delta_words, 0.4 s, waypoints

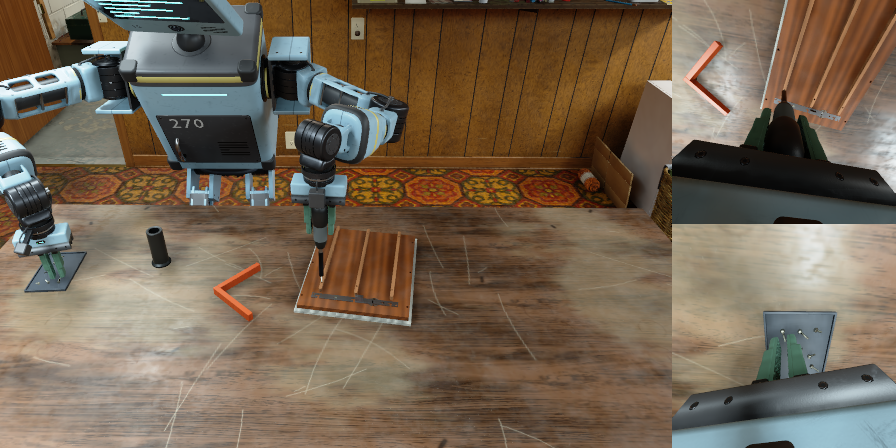R -674 799 970, 1 100 0, -96 1 -29, 11. L -36 643 929, 0 100 0, 99 0 -10, 36. Base. Camera 1587, 0 56 83, 100 0 0

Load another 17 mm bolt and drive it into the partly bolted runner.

R down 11 tipaway 0 L right 1 down 2 close 36 B500500500
